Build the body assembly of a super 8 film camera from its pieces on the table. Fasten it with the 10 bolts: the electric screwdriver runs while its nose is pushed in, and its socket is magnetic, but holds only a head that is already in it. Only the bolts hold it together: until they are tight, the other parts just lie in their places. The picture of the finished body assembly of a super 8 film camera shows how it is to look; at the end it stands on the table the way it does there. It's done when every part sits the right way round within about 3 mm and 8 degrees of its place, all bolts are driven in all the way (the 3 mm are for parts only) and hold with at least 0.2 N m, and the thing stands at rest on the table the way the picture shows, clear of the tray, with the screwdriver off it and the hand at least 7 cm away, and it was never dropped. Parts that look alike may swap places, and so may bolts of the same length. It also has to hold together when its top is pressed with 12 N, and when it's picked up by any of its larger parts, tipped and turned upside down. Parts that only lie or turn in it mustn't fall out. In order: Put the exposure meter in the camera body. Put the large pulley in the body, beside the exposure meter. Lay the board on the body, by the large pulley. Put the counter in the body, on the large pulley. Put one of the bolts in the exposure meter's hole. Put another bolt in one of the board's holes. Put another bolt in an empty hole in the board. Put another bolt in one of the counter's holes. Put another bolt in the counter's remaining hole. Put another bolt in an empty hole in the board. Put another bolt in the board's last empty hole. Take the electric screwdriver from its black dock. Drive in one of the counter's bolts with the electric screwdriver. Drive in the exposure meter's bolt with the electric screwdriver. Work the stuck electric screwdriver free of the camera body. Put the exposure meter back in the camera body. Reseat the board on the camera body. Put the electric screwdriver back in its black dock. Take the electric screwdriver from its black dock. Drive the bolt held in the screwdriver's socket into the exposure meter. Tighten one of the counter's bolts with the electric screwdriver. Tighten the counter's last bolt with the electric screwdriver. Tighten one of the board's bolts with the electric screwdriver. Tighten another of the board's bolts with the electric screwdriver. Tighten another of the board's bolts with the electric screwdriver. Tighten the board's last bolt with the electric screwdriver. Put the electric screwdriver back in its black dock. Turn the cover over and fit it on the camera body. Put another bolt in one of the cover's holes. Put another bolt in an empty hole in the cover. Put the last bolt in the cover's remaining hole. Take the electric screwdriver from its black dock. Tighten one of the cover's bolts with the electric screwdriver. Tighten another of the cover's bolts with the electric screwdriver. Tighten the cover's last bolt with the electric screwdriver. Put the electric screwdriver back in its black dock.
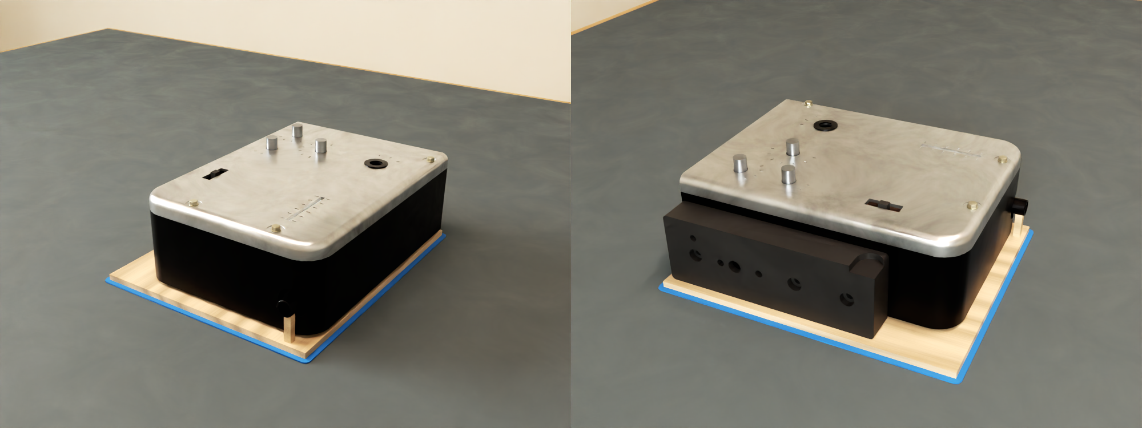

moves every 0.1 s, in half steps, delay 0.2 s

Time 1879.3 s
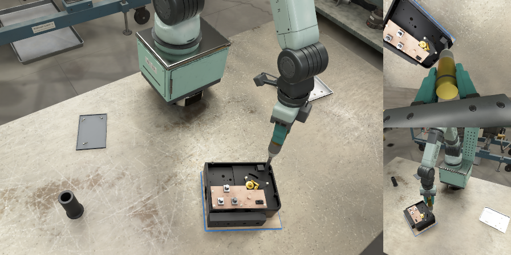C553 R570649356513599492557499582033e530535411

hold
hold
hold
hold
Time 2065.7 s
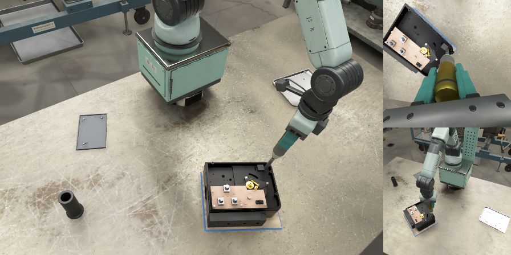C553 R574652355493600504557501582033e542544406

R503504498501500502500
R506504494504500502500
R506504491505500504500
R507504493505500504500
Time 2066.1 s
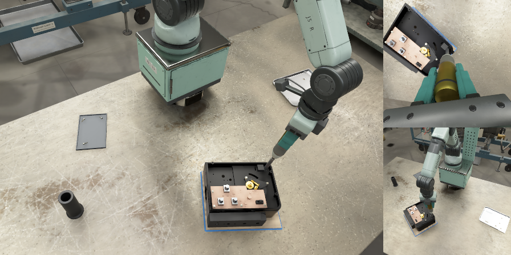C553 R574652355493600504557501582033e542544406

R505504497504500502500
hold
R499504506496500498500
R495502510494500494500
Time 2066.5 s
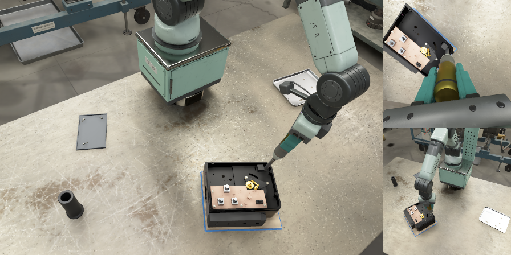C553 R575652353490599507557499582033e543547404

R495502510494500494500
R497502507495500496500
R499504506496500498500
hold
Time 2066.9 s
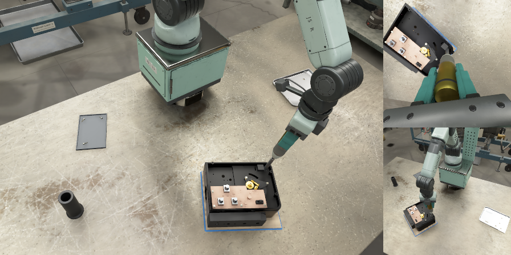C553 R574652355493600503556501583033e541544407

R503504498501500502500
R506504494504500502500
R506504494505500504500e516516492
R506504494505500504500
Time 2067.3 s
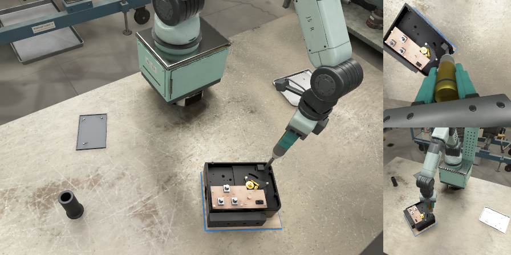C553 R574652354492600505556500583033e542545405

R505506497
hold
R499504506496500498500
R496504509494500494500
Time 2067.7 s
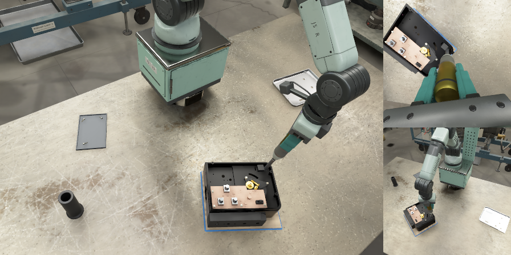C553 R575652353490599507556499583033e544547405

R496502509494502494500
R497502507493502497500
R500504507494502499500
R502504503
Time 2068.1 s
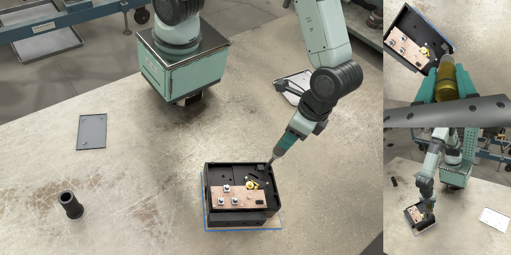C553 R574652355494600504556500583033e542544407

R506504499499500503500
R507504496502500503500
hold
R504508502
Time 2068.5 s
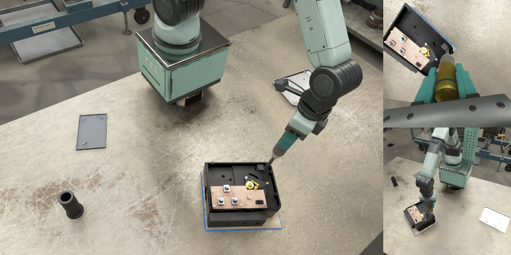C553 R574652354493600506556499583033e542545406

R504504502498500501500
hold
hold
hold
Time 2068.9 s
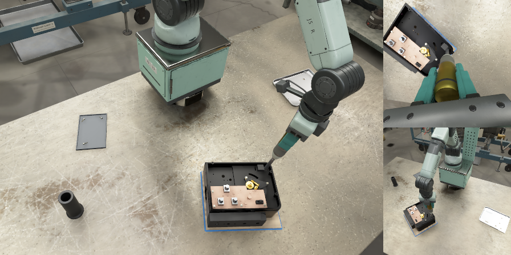C553 R574652354492600506556499583033e542545406

hold
hold
hold
hold
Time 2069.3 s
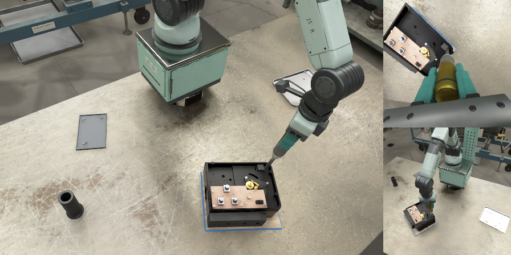C553 R574652354493600506556499583033e542545406

R504504500
R503502498503500501500
R503502493506500501500
R505504492506500501500
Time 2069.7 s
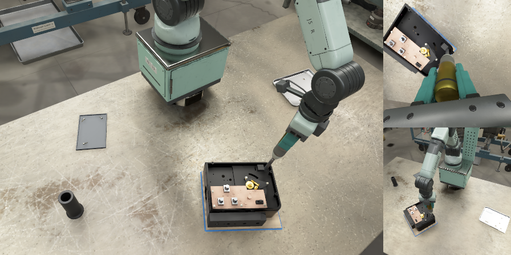C553 R574652354493600506556499583033e542545405

R504504495506500501500
hold
R503504505497500499500
R504502510493500500500
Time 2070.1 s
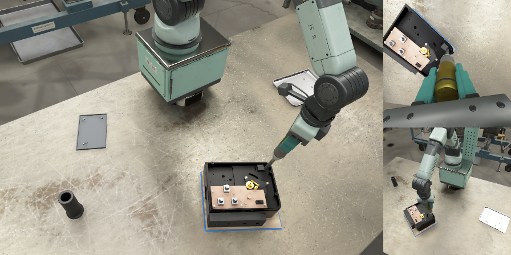C553 R574652352492599510557496582033e542547403

R502502511492500498500
R502502511493500497500
R503502508493500497500
hold
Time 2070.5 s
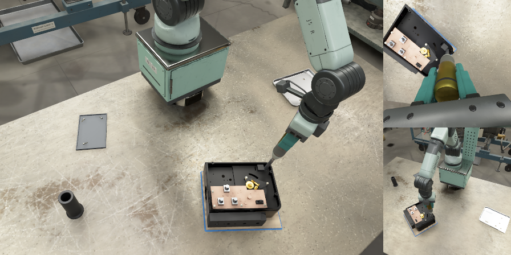C553 R574651354493600507557499582033e542545405

R505504497500498500500
R507504493504500502500
R506504491506500501500
R506504491506500501500
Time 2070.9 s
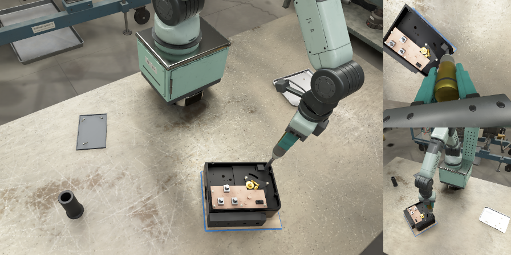C553 R574651354493600507556499583033e542545406

R506504494
hold
R502504503497500499500
R501502509493500497500
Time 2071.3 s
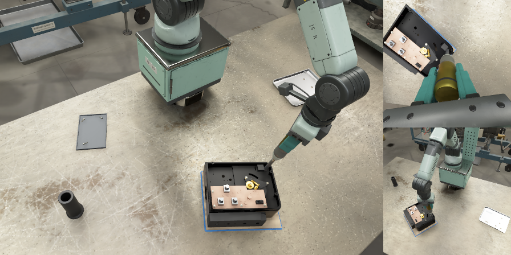C553 R574652352492599510557496582033e543547403

R502502511492500498500
R502502511492500498500
R503504508493500497500
R502504503496500498500
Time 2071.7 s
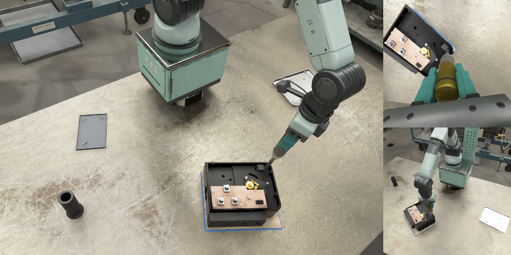C553 R574651354492599507557499582033e542545405

R504504500500500500500
R505504492504500500500
R506506491506500501500
R507506493506500501500
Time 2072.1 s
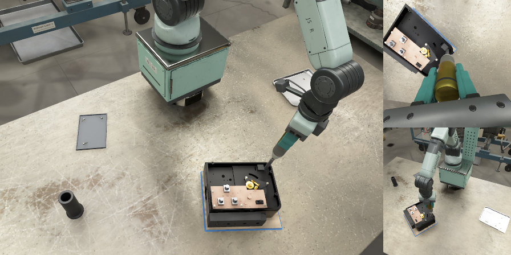C553 R574651354493600507557498582033e542545406

R507504496
R503504498
R502504503497502499500
R503504508494504499500
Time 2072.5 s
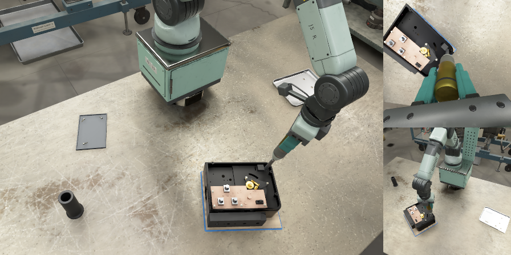C553 R574652353492599510556496583033e543547403

R501502509492502498500
R502502511492502498500
hold
hold
